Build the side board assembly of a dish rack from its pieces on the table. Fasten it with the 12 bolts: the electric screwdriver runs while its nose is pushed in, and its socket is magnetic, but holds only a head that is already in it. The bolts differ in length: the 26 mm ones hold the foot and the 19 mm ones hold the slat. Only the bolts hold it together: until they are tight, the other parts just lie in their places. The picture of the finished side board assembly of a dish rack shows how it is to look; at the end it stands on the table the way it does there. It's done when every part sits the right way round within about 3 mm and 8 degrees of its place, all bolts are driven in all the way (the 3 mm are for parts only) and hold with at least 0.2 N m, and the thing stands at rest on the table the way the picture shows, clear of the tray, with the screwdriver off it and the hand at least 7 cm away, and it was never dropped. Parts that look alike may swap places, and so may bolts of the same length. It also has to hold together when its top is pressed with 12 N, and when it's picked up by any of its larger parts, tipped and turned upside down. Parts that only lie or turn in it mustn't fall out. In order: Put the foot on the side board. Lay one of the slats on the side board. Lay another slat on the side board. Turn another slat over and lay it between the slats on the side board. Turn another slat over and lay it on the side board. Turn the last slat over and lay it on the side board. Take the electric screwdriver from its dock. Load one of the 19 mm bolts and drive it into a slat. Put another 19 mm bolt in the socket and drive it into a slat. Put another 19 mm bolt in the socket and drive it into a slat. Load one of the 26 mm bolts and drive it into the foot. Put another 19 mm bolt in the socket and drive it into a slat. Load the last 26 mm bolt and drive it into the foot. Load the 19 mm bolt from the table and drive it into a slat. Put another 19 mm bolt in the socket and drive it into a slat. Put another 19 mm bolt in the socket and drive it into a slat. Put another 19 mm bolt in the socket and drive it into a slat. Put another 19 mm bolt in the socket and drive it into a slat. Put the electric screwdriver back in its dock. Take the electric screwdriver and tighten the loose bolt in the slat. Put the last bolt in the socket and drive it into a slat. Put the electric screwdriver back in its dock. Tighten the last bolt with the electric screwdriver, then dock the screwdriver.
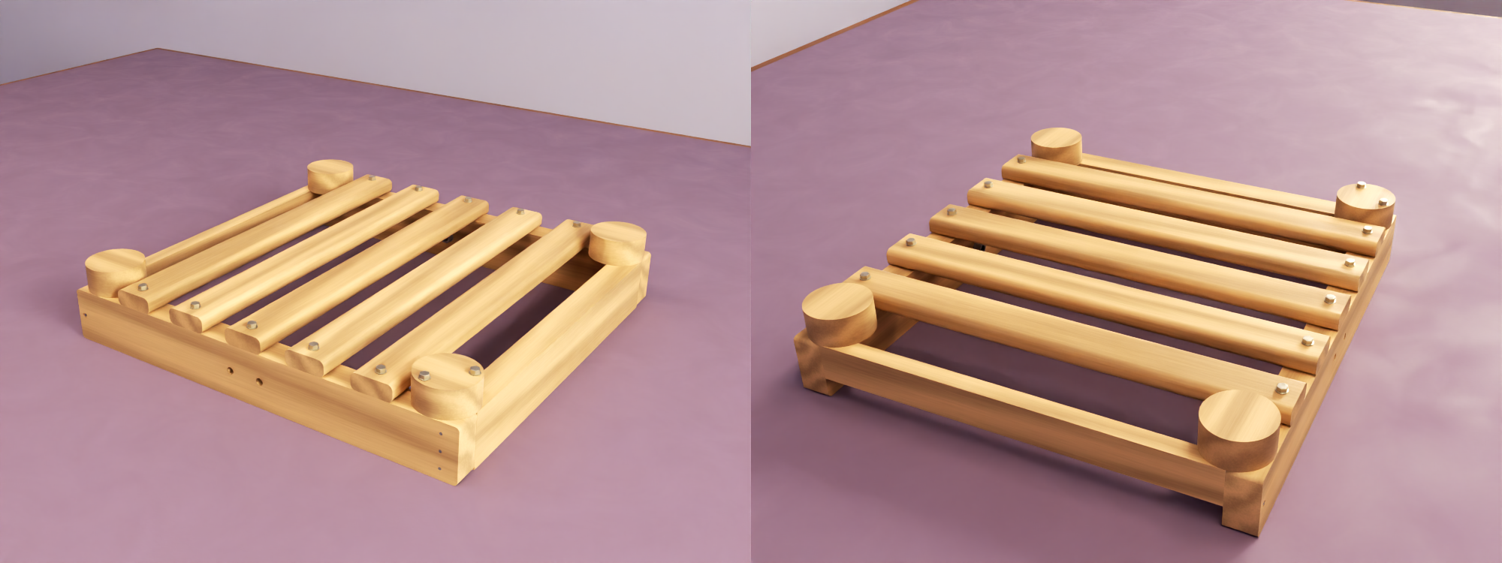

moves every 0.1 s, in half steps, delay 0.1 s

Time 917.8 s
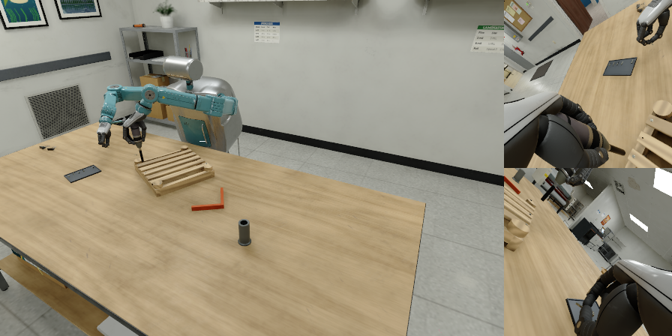C530 R306671614497593464510464407000t518539606i520551608m507545563e287629724 L372638560509600499596491528025t520473623i523432624m506433624e456610588

R526488536494442520500
R527486535493442522500
R530488534493440522500 L501496503
R534492536492440523500 L499496504
R532494538492440523500 L495494508504500501500
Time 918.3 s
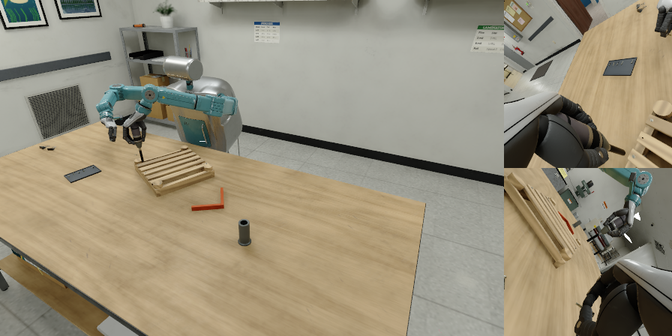C530 R313668623499590457562466429000t518539606i520551608m507545563e288630731 L372638561509600499596491528025t520473623i523432624m506433624e456610588

R531494540494442524500 L487492516508500503500
R528494537494446524500 L480488527512500503500
R527494535492448523500e499492494 L472486539517500504500
R525496531493452522500 L463484552523500505500e471496507
R521496526494458520500e499494490 L457482562527500506500
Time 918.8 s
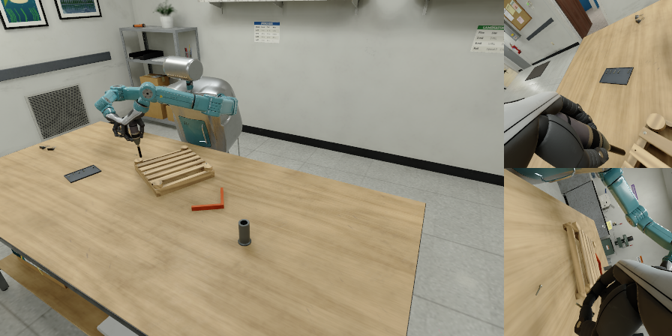C530 R321666633503586450594480471000t518539606i520551608m507545563e288631731 L368636567507599508596491527025t520473623i523432624m506433624e452610588

R520496525495462518500 L450480573531500508500
R517500521495466518500 L445486576534502510500
R515496517495472516500 L442488577537502510500e463508509
R515496517497476512500 L443490580535500509500
R510498514496480509500 L440494580534500510500
